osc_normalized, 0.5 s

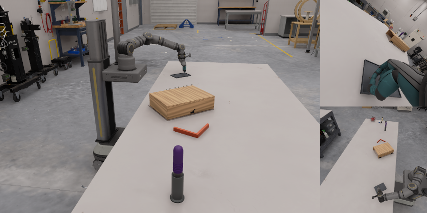R 488 263 15, 9 1 -100, 18 -98 0, 0, tips 15 34 89, 16 45 91, 5 37 54. Base. Camera 662 -1843 607, -17 90 -40, 98 18 -1

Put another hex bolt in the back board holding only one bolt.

[-0.001, -0.001, 0.009, 0.000, 0.000, 0.000, 1.00, 0.000, 0.000, 0.000, 0.000, 0.000, 0.000, 0.000, 0.000, 0.000, 0.000, 0.000, 0.000]
